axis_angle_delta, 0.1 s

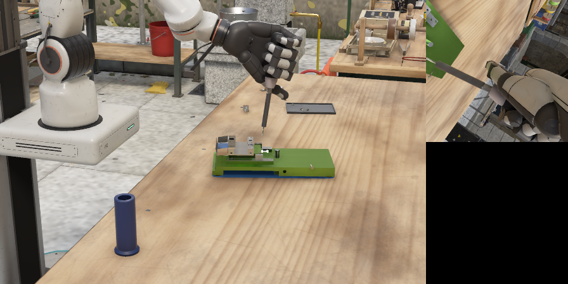R 679 -78 1001, 83 -46 -31, 42 89 -19, 0, tips 94 135 112, 31 52 95, 8 51 81, -16 50 78, -40 59 89. Base. Camera 948 -1615 1415, -27 90 -34, 96 29 0

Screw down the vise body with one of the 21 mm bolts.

position: -0.5 1.5 -0.5; rotation: 0.05 0.11 0.99 9.6; thumb: -0.3 0.1 0.1; index: 0.0 0.1 -0.3; middle: 0.0 0.2 -0.2; ring: 0.0 0.1 -0.2; little: 0.0 0.0 -0.1
base: 0.0 0.0 0.0
